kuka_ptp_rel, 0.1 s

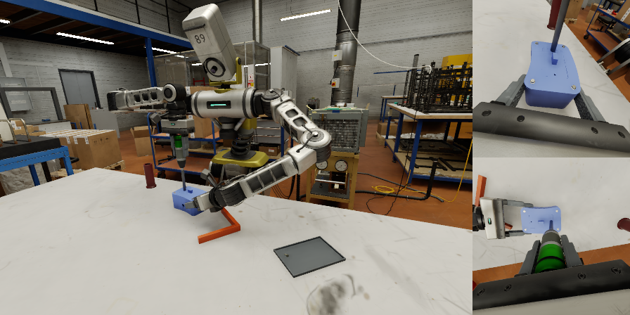R joints 96 24 -85 117 -83 95 -88, 335 -38 209, 2 -1 -100, 2 -100 1, 35. L joints 58 44 -91 91 -40 52 -99, 354 35 40, -31 -85 -42, -94 34 0, 81. Torso joints 370. Base. Camera 934 491 406, -86 -44 -28, -44 90 -5

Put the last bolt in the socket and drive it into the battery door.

R: GRIP(24.5)
L: GRIP(71.1)
